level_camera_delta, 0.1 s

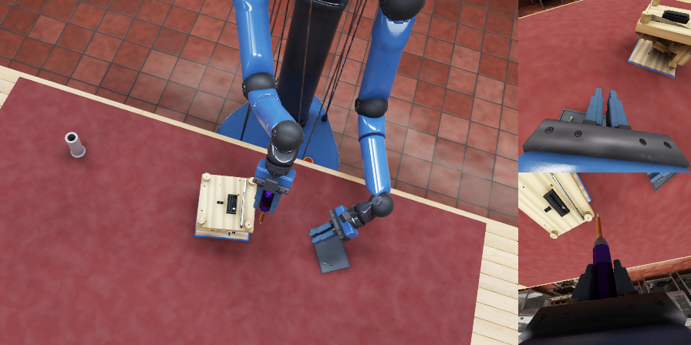R 133 1330 497, -16 86 -48, 94 -1 -34, 34. L 314 1579 488, -77 56 -30, -28 12 95, 13. Base. Camera 1660, 8 91 40, 100 -9 0

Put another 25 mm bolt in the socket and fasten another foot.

R473496500501496501490 L514510483506512459500 B500500500
